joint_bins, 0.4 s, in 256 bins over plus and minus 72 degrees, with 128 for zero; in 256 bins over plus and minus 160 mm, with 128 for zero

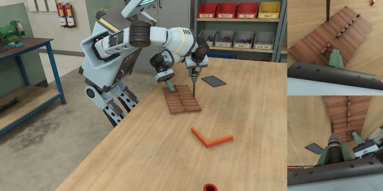R joints 146 22 -126 83 -33 63 96, 535 -73 154, -23 39 -89, -86 -51 0, 36. L joints 87 15 -90 126 16 -91 73, 399 -58 27, 59 -34 -73, -50 -87 0, 0. Torso joints 345. Base. Camera 847 -1253 674, -42 78 -47, 89 44 -7

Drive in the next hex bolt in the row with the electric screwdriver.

130 128 129 128 129 130 129 1 128 128 128 128 128 128 128 0 128 128 128 128
